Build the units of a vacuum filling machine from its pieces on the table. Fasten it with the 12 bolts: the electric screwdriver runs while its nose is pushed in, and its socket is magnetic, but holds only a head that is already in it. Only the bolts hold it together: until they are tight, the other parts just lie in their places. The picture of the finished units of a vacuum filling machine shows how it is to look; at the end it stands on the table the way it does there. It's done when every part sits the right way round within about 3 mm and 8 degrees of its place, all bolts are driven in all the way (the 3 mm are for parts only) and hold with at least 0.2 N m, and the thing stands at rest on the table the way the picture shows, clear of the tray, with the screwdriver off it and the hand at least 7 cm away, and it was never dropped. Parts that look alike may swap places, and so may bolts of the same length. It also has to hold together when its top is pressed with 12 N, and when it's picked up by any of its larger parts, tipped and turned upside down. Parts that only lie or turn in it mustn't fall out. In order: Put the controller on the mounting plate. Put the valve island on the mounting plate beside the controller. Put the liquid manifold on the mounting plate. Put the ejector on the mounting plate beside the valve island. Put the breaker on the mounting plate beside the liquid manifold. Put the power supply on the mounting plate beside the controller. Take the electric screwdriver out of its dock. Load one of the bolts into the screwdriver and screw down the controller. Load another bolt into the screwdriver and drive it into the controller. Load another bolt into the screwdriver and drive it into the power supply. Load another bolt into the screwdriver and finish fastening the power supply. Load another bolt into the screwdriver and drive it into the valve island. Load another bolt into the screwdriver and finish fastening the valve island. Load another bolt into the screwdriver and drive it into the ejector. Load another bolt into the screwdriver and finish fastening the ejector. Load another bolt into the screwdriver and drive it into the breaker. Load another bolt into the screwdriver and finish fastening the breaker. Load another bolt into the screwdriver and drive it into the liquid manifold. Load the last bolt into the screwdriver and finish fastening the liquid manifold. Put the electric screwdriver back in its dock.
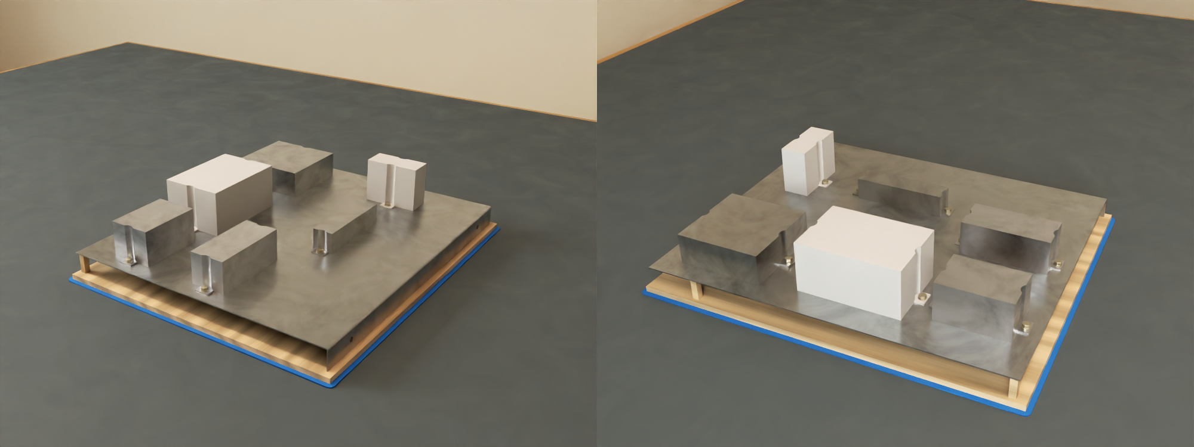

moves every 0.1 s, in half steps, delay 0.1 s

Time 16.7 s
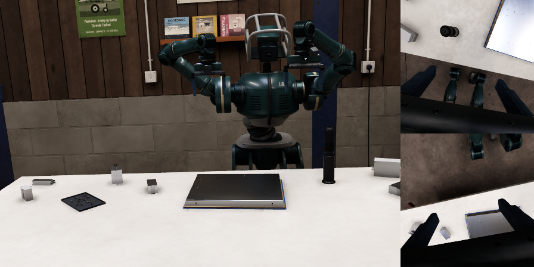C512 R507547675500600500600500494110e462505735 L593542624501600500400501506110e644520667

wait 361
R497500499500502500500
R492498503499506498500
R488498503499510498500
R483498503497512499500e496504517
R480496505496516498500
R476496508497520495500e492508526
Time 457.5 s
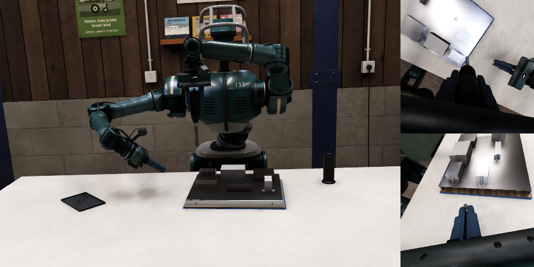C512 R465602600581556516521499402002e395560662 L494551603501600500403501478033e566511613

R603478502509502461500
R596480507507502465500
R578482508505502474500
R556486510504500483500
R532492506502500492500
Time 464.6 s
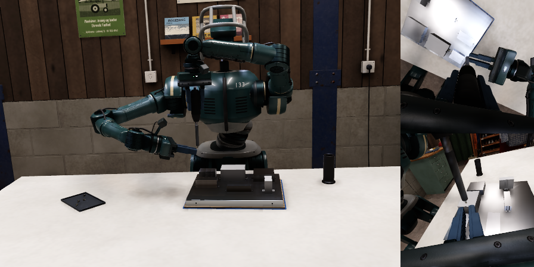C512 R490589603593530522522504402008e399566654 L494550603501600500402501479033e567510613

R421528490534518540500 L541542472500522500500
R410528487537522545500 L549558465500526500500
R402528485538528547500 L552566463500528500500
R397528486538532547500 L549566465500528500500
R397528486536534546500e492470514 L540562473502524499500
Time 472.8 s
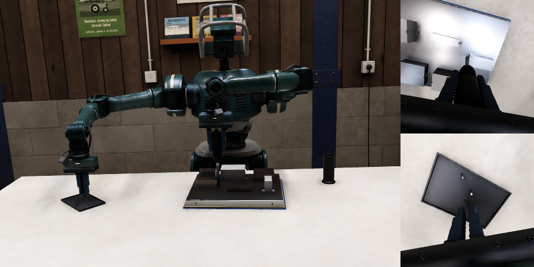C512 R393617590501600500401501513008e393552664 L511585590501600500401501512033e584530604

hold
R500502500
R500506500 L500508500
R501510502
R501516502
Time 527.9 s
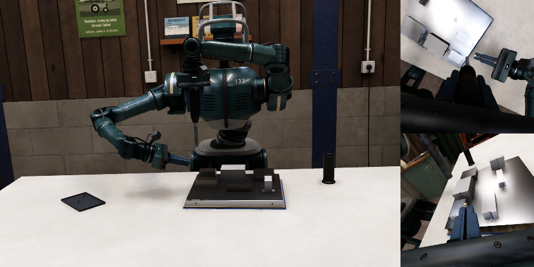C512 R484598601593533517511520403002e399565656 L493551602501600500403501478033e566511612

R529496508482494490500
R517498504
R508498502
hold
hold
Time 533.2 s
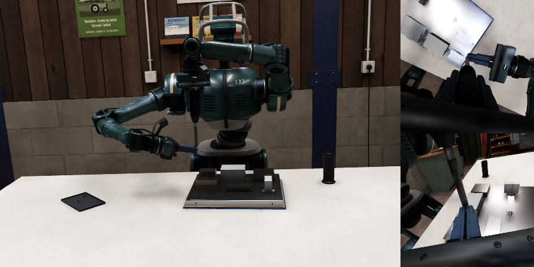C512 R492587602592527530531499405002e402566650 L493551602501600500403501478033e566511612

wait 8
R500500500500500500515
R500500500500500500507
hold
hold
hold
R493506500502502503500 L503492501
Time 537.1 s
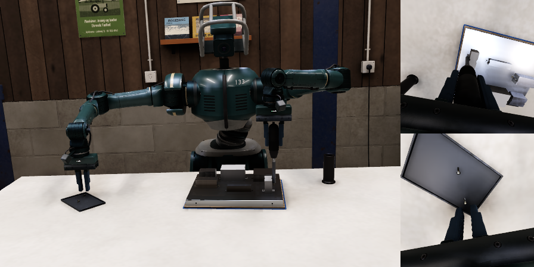C512 R389618601501600500400501504014e391550675 L557578574501600500401501513033e620532614

R502500499
hold
hold
hold
hold
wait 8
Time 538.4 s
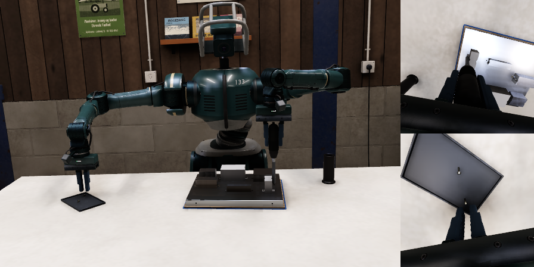C512 R389618601501600500400501504011e391550675 L556578574501600500401501513033e620532614

hold
hold
hold
hold
hold
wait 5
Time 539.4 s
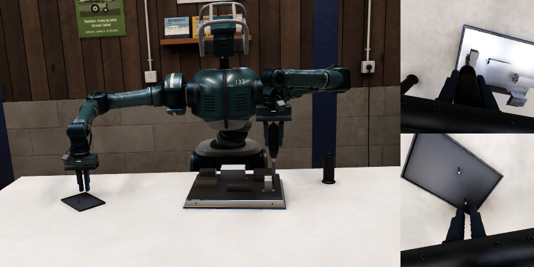C512 R389618601501600500400501504011e391550675 L556578574501600500401501513033e620532614

hold
hold
hold
hold
hold
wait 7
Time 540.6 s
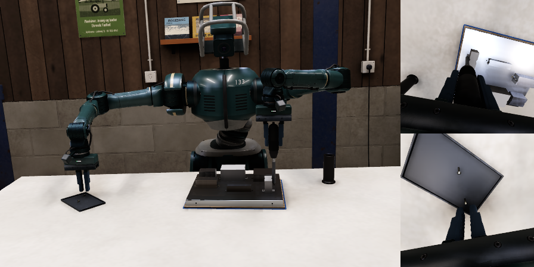C512 R389618601501600500400501504011e391550675 L556578574501600500401501513033e620532614

hold
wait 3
R500502496 L500500500
R499504491500498500500e502494487 L500502500
R499508484 L498506501
R500510481500498500500 L498510501
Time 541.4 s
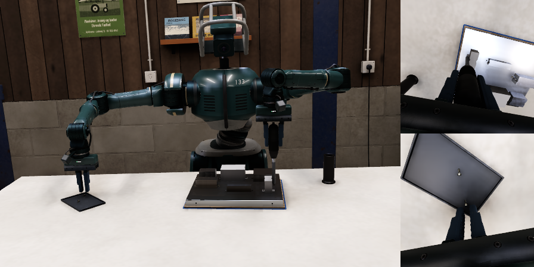C512 R389618601501600500400501504011e391550674 L556579574501600500401501513033e620532613

R500512486500498500500 L497512502
R499512491 L497510502
R501510497 L498508501
R500508500 L501506502
L501506502
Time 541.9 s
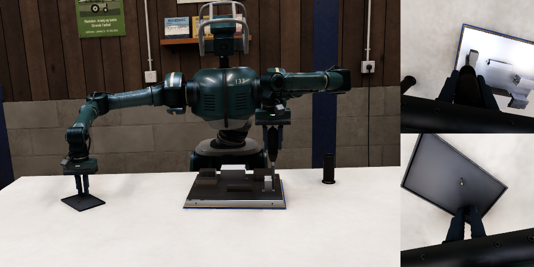C512 R389621597501600500400501502011e392550670 L556582574501600500401501513033e620533613

R500502500500500500489 L500508500
R500500500 L500508500
L499508498
L499506498
L500506500
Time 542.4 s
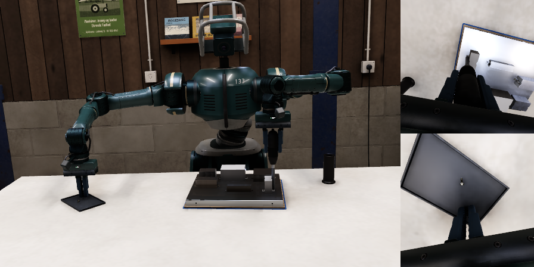C512 R389622597501600500400501502006e392550670 L556584574501600500401501513033e620534613

L500510500
L501510502
R500500500500504500500 L501510502
R498500501500512500500
R498498501500530500500 L502510499502500499500
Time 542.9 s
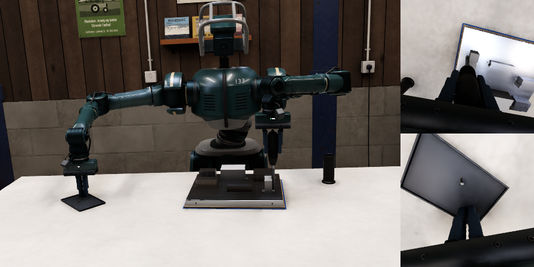C512 R389622597501600500400501503006e392550670 L556585574501600499401501513033e620535613

R497500499500546500500
R499502498500550500500
R500502500500544500500
R500500500500528500500
R500500500500512500514
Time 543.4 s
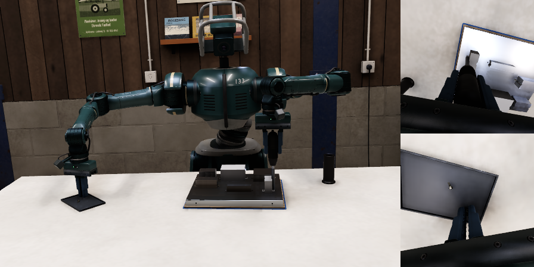C512 R389622597501600500408501539006e392550670 L556585574501600500401501513033e620535613

R500500500500504500505
hold
hold
hold
R500496500
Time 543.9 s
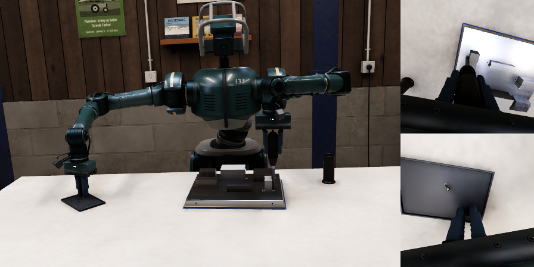C512 R389622597501600499410501544011e391550670 L556585574501600500401501513033e620535613

R502492499500496500503
R501488497500486500500
R501486497500474500494
R501490497500456500500
R501494497500442500500
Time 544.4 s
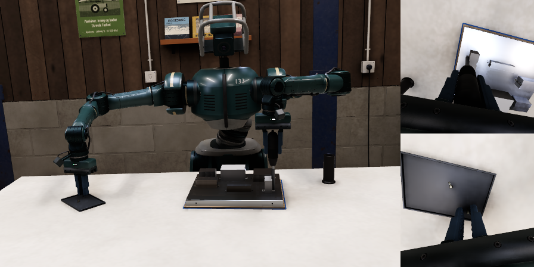C512 R389620597501600499407501538013e391550670 L556585574501600500401501513033e620535613

R499498498500434500500
R498498501500432500500
R498498501500432500500
R499498498500432500500
R499500498500430500500
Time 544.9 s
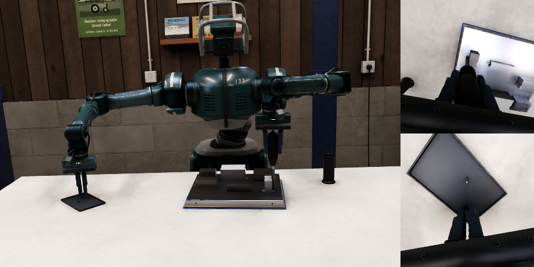C512 R389619597501600500403501477006e391550671 L556585574501600500401501513033e620535613

R499500498500432500500
R499498498500432500500e501492497
R499498498500430500500
R500500500500430500500
R500500500500432500500
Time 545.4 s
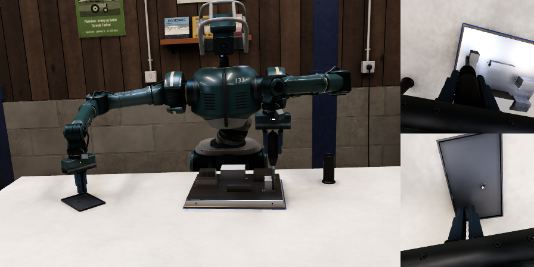C512 R388618596501600500435501424006e392549670 L556585574501600500401501513033e620534613

R499498498500432500500
R499500498500430500500
R501500497500430500500
R501498497500432500500
R501498497500432500500
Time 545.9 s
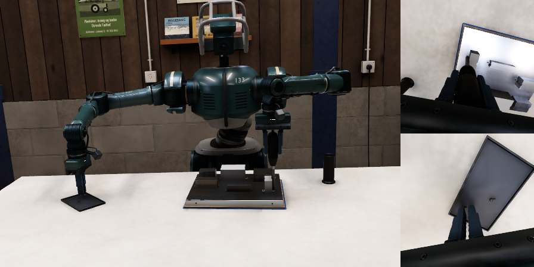C512 R388618596501600500487500401006e392550670 L556585574501600500401501513033e620534613

R499500498500432500500
R499498498498430501500
R499498498498432501500
R499498498500432500500
R499500498502432499500
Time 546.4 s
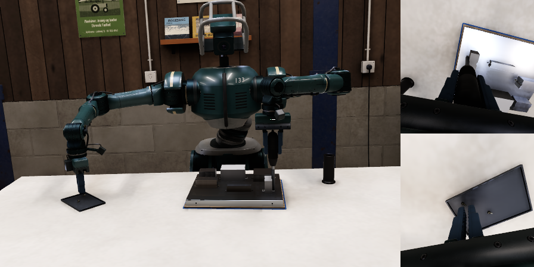C512 R388618595500600500554500416006e392550670 L556585574501600500401501513033e620534613

R501500497500436500500
R499500498500446500500
R500498500500464500500
R500498500500480500500
hold
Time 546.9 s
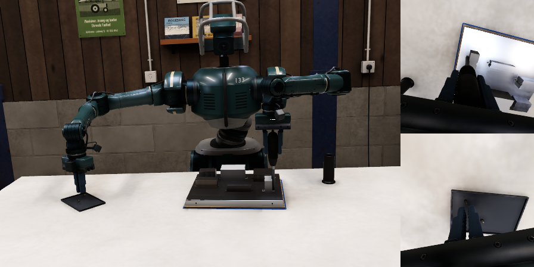C512 R388617595500600500588500453006e392550669 L556585574501600500401501513033e620534613

hold
hold
hold
hold
hold
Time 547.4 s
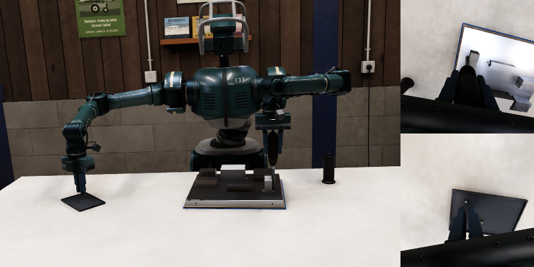C512 R388617595500600500590500456006e392550669 L556585574501600500401501513033e620534613

hold
hold
hold
hold
hold
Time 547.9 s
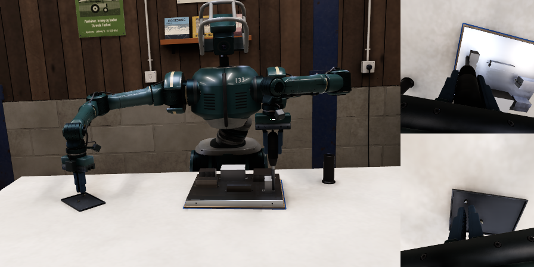C512 R388617595500600500590500456006e392550669 L556585574501600500401501513033e620534613

hold
hold
hold
hold
hold
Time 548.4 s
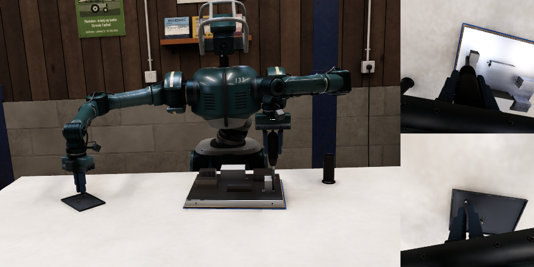C512 R388617595500600500590500456006e392550669 L556585574501600500401501513033e620534613

hold
hold
hold
R500504500
R500508500
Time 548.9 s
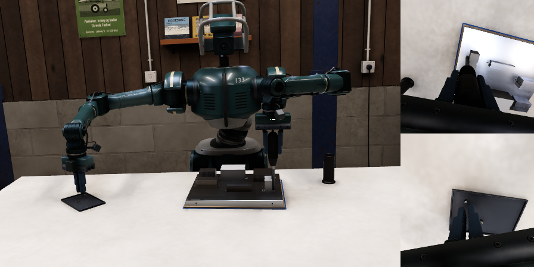C512 R388617595500600500590500456006e392550669 L556585574501600500401501513033e620534613

R500514500500502500500 L500508500
R500518500
R500516500 L500510500
R502514499
R502510499 L502510499
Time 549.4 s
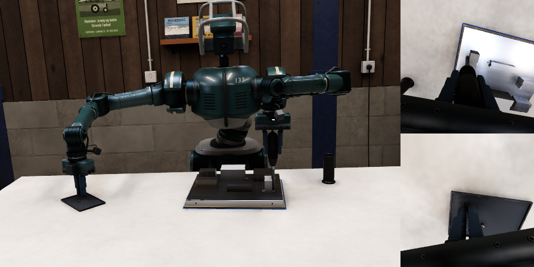C512 R388621595500600500589500455006e392551669 L556585574501600500401501513033e620534613

R501508497
R499506498
R500504500
hold
hold
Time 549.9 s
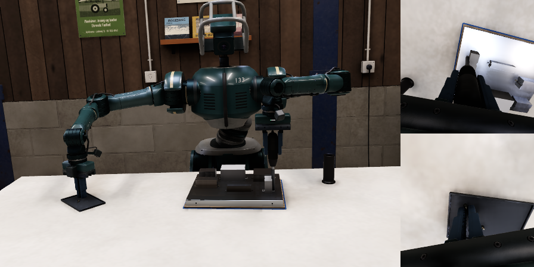C512 R388622595500600500589500455006e392552668 L556586574501600500401501513033e620534613

hold
R500504500500502500494
hold
R500504500500500500500
hold
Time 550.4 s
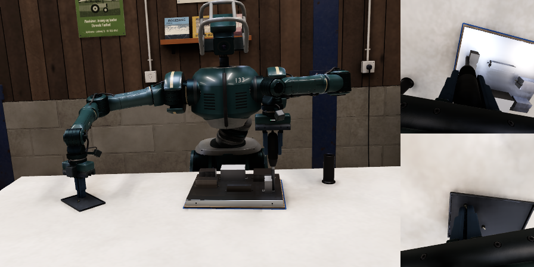C512 R388622595500600500589500454002e392551669 L556586574501600500401501513032e620534613

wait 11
R502500499 L502506499
R502494499 L502502499
R502484499 L503496501
R502472499 L503488501
R500472500 L503478501
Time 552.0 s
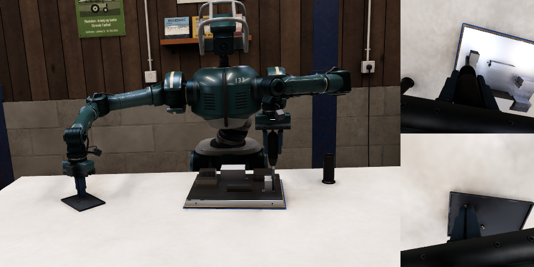C512 R388621595500600500589500455002e392551669 L556585574501600500401501513032e620534613

R498480501 L503464501
R498488501 L500462500
L500464500
L503470501
L503480501
